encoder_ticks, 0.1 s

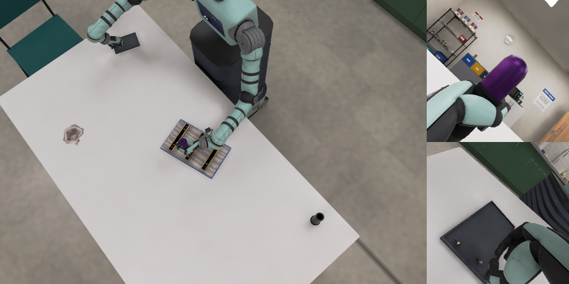R joints 55 52 -42 55 136 -140 -98, 491 -400 29, 12 -3 -99, -94 31 -12, 1, tips 15 29 91, 15 49 92, 5 36 63. L joints 25 24 18 78 120 -45 18, 617 329 181, 46 -88 11, -88 -47 -8, 0, tips 30 -53 87, 16 -28 65, 5 -26 63. Torso joints 222. Base. Camera 829 980 1909, -19 -29 -94, -76 64 -5
2671,2634,1576,2678,3590,454,930,1,15,29,91,15,49,92,5,36,63,2327,2324,2249,2933,3411,1537,2250,0,30,-53,87,16,-28,65,5,-26,63,222,0,0,2048

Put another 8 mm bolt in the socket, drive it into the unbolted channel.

2672,2633,1575,2676,3590,453,931,1,15,29,90,15,49,92,5,36,63,2329,2314,2257,2921,3425,1527,2237,0,28,-64,80,17,-36,41,4,-40,47,221,0,0,2048
